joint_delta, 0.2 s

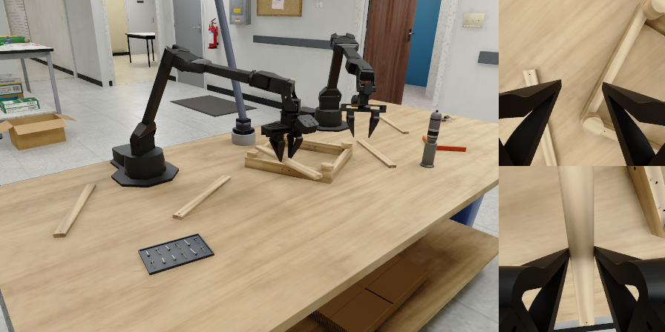R joints 32 25 75 0 79 41, 464 -216 119, 1 0 -100, 16 99 1, 28. L joints 37 21 83 4 60 -8, 461 154 116, 19 -21 -96, -69 -72 2, 50. Camera 1199 -961 512, -71 59 -37, 64 77 0

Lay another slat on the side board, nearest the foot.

R556488515500500650490 L465474557491517503501
